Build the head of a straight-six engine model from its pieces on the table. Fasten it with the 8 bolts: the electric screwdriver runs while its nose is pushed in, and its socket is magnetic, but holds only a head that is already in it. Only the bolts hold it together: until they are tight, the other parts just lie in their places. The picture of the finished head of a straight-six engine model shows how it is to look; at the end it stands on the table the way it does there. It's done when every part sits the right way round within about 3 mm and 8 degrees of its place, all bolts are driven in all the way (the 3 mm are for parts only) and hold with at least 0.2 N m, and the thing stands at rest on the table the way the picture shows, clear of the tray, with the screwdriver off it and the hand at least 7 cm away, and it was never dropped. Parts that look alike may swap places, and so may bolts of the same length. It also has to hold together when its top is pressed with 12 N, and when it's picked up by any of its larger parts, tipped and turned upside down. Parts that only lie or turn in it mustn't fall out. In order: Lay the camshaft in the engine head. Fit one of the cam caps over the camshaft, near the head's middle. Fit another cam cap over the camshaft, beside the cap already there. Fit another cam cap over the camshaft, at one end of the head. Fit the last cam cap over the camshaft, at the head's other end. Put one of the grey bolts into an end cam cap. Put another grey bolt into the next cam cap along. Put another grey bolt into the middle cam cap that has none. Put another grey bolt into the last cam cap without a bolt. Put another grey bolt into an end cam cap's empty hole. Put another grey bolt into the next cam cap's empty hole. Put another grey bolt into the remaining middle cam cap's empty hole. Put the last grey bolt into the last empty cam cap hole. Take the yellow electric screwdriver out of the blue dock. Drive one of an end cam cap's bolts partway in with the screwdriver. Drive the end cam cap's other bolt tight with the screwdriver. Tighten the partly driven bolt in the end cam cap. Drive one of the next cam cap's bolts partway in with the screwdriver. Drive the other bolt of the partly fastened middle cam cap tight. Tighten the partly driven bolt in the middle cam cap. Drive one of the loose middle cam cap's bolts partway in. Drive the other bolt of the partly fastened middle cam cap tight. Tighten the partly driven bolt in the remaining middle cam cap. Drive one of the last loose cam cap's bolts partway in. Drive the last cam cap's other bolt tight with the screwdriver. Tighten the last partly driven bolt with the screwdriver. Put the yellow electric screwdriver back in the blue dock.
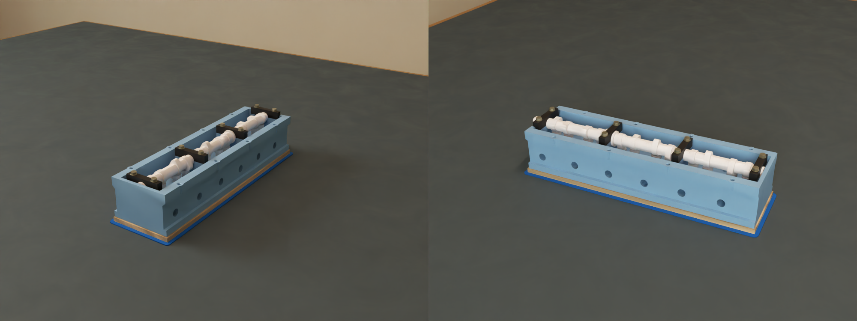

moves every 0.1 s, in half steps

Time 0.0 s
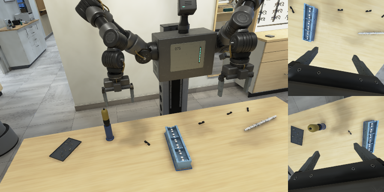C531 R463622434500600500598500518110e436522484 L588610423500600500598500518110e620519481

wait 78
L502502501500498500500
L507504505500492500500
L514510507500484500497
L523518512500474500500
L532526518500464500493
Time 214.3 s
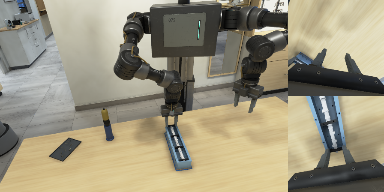C531 R527676454500600500401500489039e477576438 L608636430500600500559500420060e663543431

R500502500
R502504501
R501504503
R499504502
R500504500
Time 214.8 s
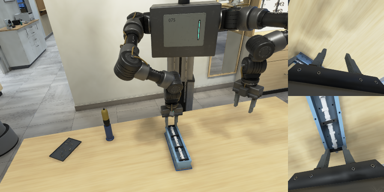C531 R527677454500600500401500489039e477576438 L608636430500600500559500420060e663543431

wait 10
R500502500
hold
hold
R502504501
hold
R500500500
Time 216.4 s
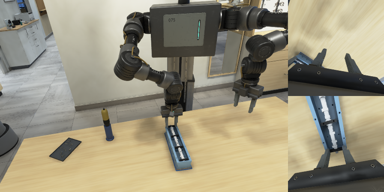C531 R527677454500600500401500489039e477577438 L608636430500600500559500420060e663543431

hold
hold
hold
hold
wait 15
R500500500500500500514
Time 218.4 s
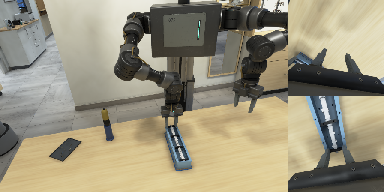C531 R527677454500600500401500489039e477577438 L608636430500600500559500420060e663543431

R500500500500500500507
hold
hold
hold
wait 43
R502496501
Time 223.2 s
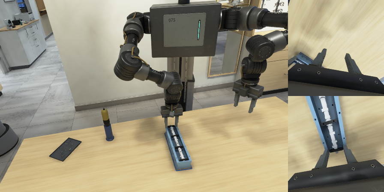C531 R527677454500600500401500489046e477577438 L608636430500600500559500420060e663543431

R502492501
R500486500
R494482498500498500500
R489476494
R479472488500498500500
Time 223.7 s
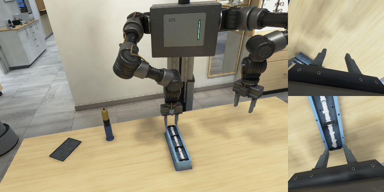C531 R526673453500600500401500488046e476573437 L608636430500600500559500420060e663543431

R467472480500496500500
R452474475500494500500
R437476469500494500500
R423476466500492500500
R418476467500492500500
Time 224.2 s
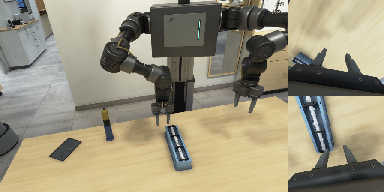C531 R514667447499600500401499484046e461565438 L608637430500600500559500420060e663543431

R414476468500492500504
R411480471500490500500e420462527
R411482475500490500500
R411482477500490500500
R410482479500490500500
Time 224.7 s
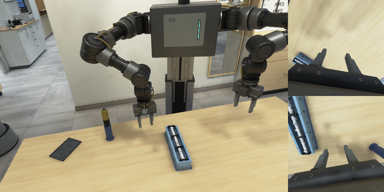C531 R492661439500600500403500476050e439556446 L608637430500600500559500420060e663543431

R407482482500490500500
R403482485500490500500
R403480485500492500503
R405482486500492500500
R405484488499490502500
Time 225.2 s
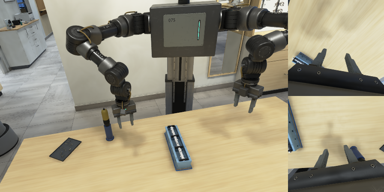C531 R467656435500600500405500467050e421550459 L608636430500600500559500420060e663543431

R408486491501490503500e450496552
R406486490500490500496
R405486492500490500500
R404482490500490500500
R404486496502490501500
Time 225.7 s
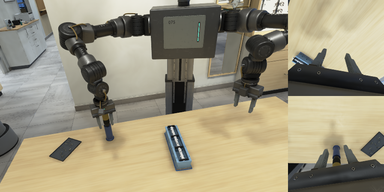C531 R439652432500600501409500458049e409548472 L608636430500600500559500420060e663544431

R403486498499490502500
R405488498499492502500
R403490500500492500500
R401490499500490500500
R402488502499490502500
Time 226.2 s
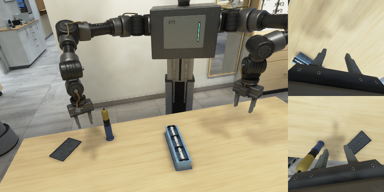C531 R414649431500600501413501450049e403547482 L608636430500600500559500420060e663544431

R405490505499490502500
R407494510500490500500
R408496514500492500500
R412498516499492502500e493514513
R421500519499492502500
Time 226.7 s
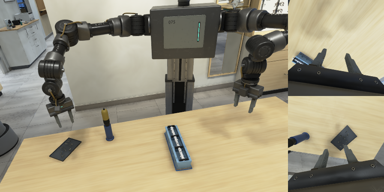C531 R390647434500600501418501443049e401548486 L608636430500600500559500420060e663544431

R436500520499494502500
R452500515500496500500
R467498510500496500500
R483500505
R493500502
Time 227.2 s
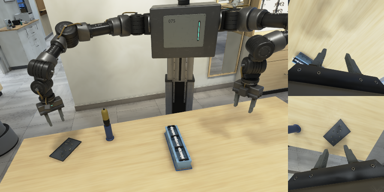C531 R378647437500600501420501440049e401550487 L608636430500600500559500420060e663543431

hold
hold
hold
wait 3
L500502500
R499510502 L500510500
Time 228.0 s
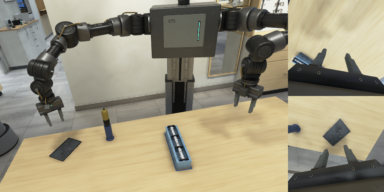C531 R378648437500600501420500440049e401550487 L608637430500600500559500420060e663544431

R500524500e500524500 L500524500
R500540500e499542502 L500540500
R500552500e499556502 L500552500
R500558500e499560502 L500558500e502560501
R500562500e499562502 L500562500
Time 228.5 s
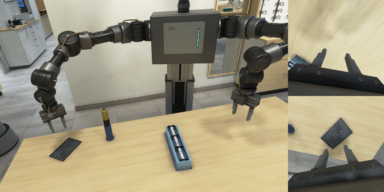C531 R378659437500600501420501440049e401561487 L608648430500600500559500420060e663555430

R500560500e499560502 L500560500e501562503
R502554501e499554502 L500554500
R500540500e499542502 L500540500
R500526500 L500526500
hold
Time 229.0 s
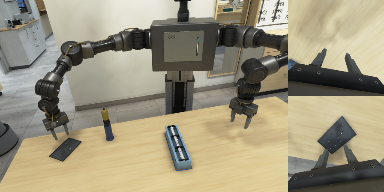C531 R378671437500600501420501440049e401573487 L608660430500600500559500420060e663567430

hold
hold
hold
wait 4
L502502501
R500510500 L500510500
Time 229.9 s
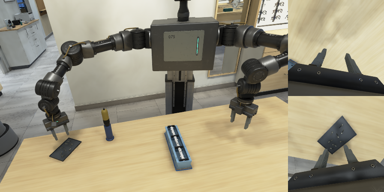C531 R378671437500600501420501440049e401573487 L608660430500600500559500420060e663568430

R500520500e500520500 L500520500
R500524500 L500524500
R500516500 L500514500
hold
R501500503
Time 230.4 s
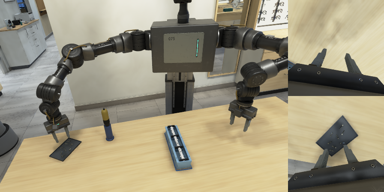C531 R378675437500600501420501440049e401577486 L608664430500600500559500420060e663571430

hold
hold
hold
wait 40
R500496500
R500494500
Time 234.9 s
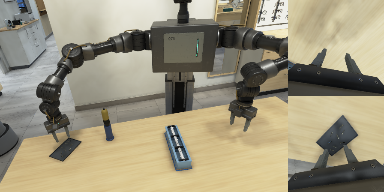C531 R378675437500600501420501440049e401576486 L608664430500600500559500420060e663571430

R500490500
R500488500
R502484501497504501500
R504484501494510504496
R505488504489516507500
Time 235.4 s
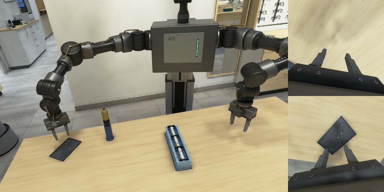C531 R378672437498600498418497443048e400574489 L608664430500600500559500420060e663571430

R506494506485524507489
R509500510480532510500
R512504508474538512493
R514506509470542513500
R514508509466546511493
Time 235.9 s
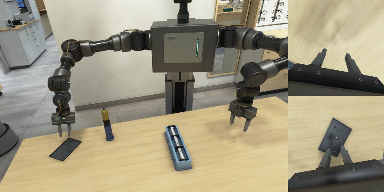C531 R380672439486597481406481471031e394575506 L608664430500600500559500420060e663571430

R516510510463546508500
R518512510462544506494
R518512510460542505500
R516512510458540504497
R514512509457540502500
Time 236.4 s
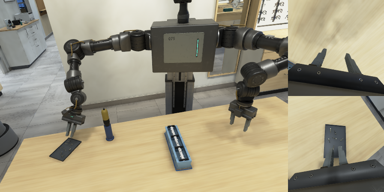C531 R385675442466583456406474522015e392579521 L608664430500600500559500420060e663571430

R514512509456538499500
R516512510455534497500
R513512511456532497500
R511516510461528497500
R511518506465522496503
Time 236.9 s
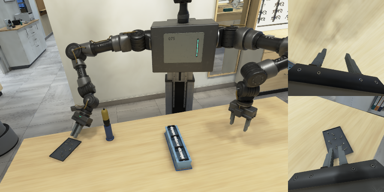C531 R389679444453565440418492556015e392584523 L608664430500600500559500420060e663571430

R508520503473516497500
R503518503482510498500
R501512503489506500495e505526491
R502508501
R500504500
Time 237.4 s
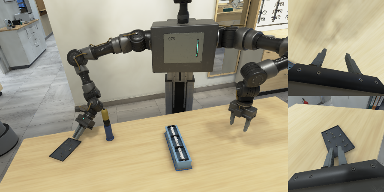C531 R389683445449558437422499563013e394591519 L608664430500600500559500420060e663571430

hold
hold
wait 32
R501500498
R497502497
R494504492
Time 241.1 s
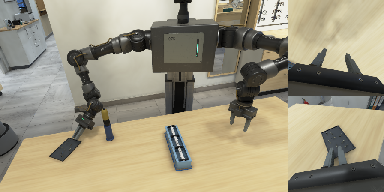C531 R389683445449558437422499562013e394591519 L608664430500600500559500420060e663571430

R488506485
R486508480
R484510479
R483510481
R488512487
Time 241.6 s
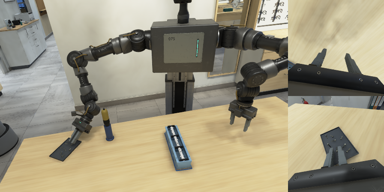C531 R385685440449558437422499562013e394592516 L608664430500600500559500420060e663571430

R492512493
R497512497
R498508499
R500506500
hold
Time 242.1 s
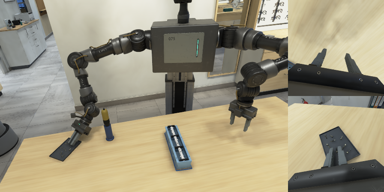C531 R384687439449558436422500563013e395594515 L608664430500600500559500420060e663571430

hold
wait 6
R499506502500500500487
hold
hold
hold
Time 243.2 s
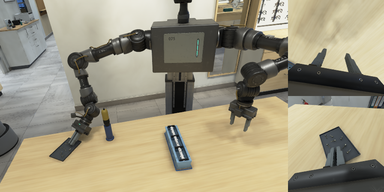C531 R384687439448557436422500563006e395594514 L608664430500600500559500420060e663571430

hold
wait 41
R499502502
R499500502
R499494502
R499486502
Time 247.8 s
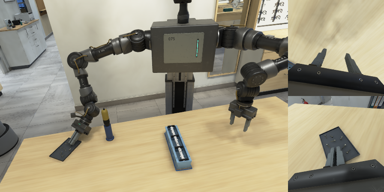C531 R384687439449558436422500563006e395593515 L608664430500600500559500420060e663571430

R501476498501500496500
R503468492502500494500
R505456485503502491500
R510450478505504487500
R519446471507504481500
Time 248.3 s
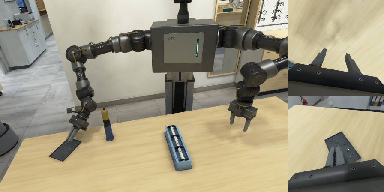C531 R385678436452562438423503564006e393587520 L608664430500600500559500420060e663571430

R530444464509504475500
R542444460510508472500
R558448457513508470500
R568456456513508469500
R576460459513510469500
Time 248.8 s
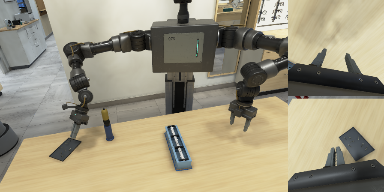C531 R397664426466577446429516569006e393581514 L608664430500600500559500420060e663571430

R582466461514512471500
R585472462514512471500e520484414
R589478464514510471500
R593482465514510473500
R597484466516510474500
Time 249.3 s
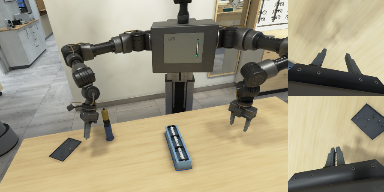C531 R422656416484590460443524578006e398578494 L608664430500600500559500420060e663571430

R598484469516510474500
R598484469515510476500
R599488471514510477500e540490429
R597492473514510477500
R595496476514510477500
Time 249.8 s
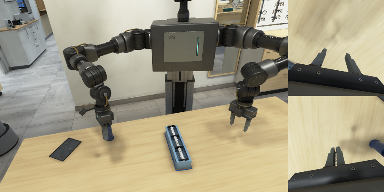C531 R445653409499596472455524586006e408575474 L608664430500600500559500420060e663571430

R595498478514508477500e544494441
R595496476514508479500e546482442
R595496476514510479500
R597498479513510481500
R598498480513508481500
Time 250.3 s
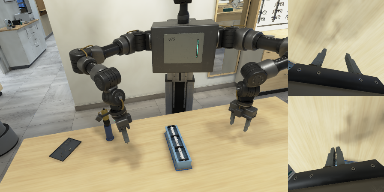C531 R470652403515598484467520592006e421574459 L608664430500600500559500420060e663571430

R597504483515508482500
R599504484515508482500e558510455
R601508485514508484500
R601510485512508483500
R596516485514508486500
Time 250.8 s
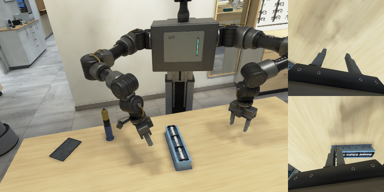C531 R499655399531595496477511597006e437578447 L608664430500600500559500420060e663571430

R595512483511508487500
R598516486511506487500
R597520490510506489500
R594526493510506489500
R581530493508504490500
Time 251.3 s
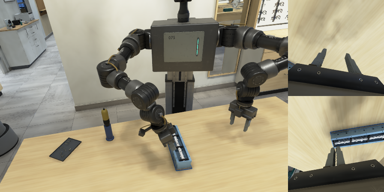C531 R524660396540591504483503599006e456585439 L608664430500600500559500420060e663571430

R568532494507504492500
R553532495506504494500
R539528497
R524526498501502498500
R511522500
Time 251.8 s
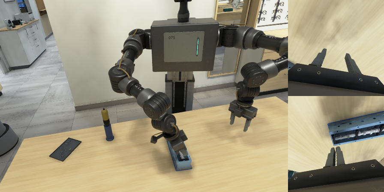C531 R535667395544590507486499599006e468591437 L608664430500600500559500420060e663571430

R502516501
R500510500
R500504500
hold
hold
hold
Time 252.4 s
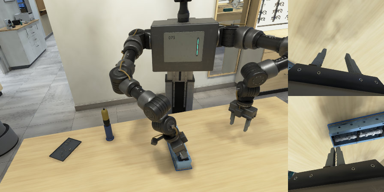C531 R535670395544589507486500599006e468592437 L608664430500600500559500420060e663571430

hold
hold
hold
hold
hold
hold
R500500500
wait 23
R500502500
R500504500498500499500
R500506500494500498500
R499508497492500497500
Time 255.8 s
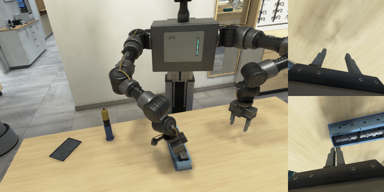C531 R535671394545589505486502599006e467593438 L608664430500600500559500420060e663571430

R499508497492500499500
R499508497494500500500
R500508500
hold
R500504500
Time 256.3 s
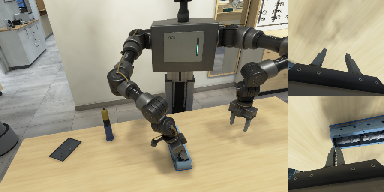C531 R535673394545589501486506599006e465595439 L608664430500600500559500420060e663571430

R500504500
R499506502
R499504502
R499504502
R499504502
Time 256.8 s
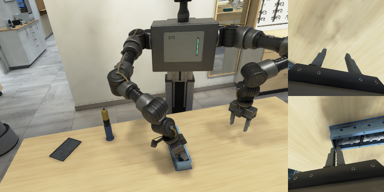C531 R535674394545589501486506599006e466596439 L608664430500600500559500420060e663571430

R499504502
hold
hold
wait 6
R500500500500500500515
R500500500500500500505
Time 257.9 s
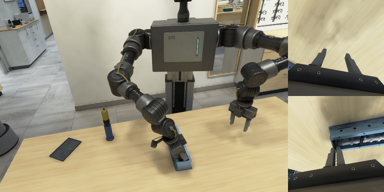C531 R535674394545589501486506599010e466596439 L608664430500600500559500420060e663571430

hold
hold
hold
hold
hold
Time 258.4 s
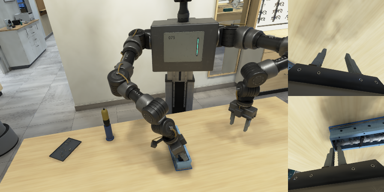C531 R535674394545589501486506599011e466596439 L608664430500600500559500420060e663571430

hold
hold
hold
hold
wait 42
R500498500
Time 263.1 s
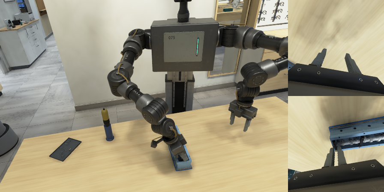C531 R535674394545589501486506599011e466596439 L608664430500600500559500420060e663571430

R500496500
R500490500
R499486502
R493482502497498501500
R482478502496498501500
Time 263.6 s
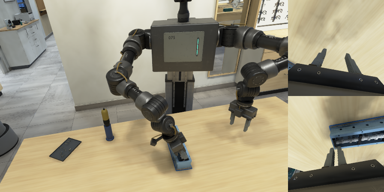C531 R534671395545589501485507599011e464595439 L608664430500600500559500420060e663571430

R467476503493496502500
R451476506490494503500
R434476506488492504500
R421478508485490505500
R409482510482486509500
